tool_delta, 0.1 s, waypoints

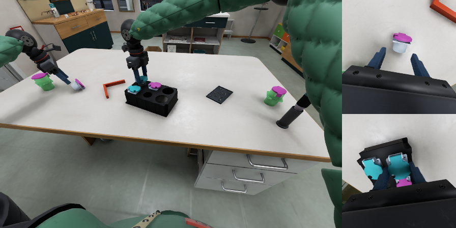R -152 345 599, 3 100 0, 42 -1 91, 51. L -583 370 630, 23 96 18, 62 0 -78, 65. Base. Camera 450, 0 72 70, 100 -1 0

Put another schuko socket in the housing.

R501499509502501500490 L501500501500500501500 B500500500
